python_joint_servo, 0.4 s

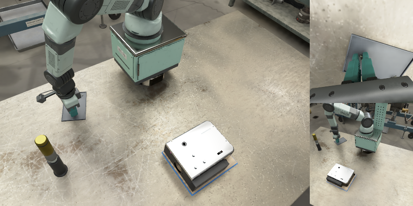R joints 61 58 -24 122 85 20 110, 54 -402 16, 0 0 -100, -100 -2 0, 10. Camera 662 -489 829, -46 40 -80, 57 82 8
arm.servo_j([1.060, 1.020, -0.419, 2.131, 1.484, 0.357, 1.925])
arm.gripper.move(0.010)

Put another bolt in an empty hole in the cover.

arm.servo_j([1.045, 1.036, -0.453, 2.084, 1.403, 0.393, 2.024])
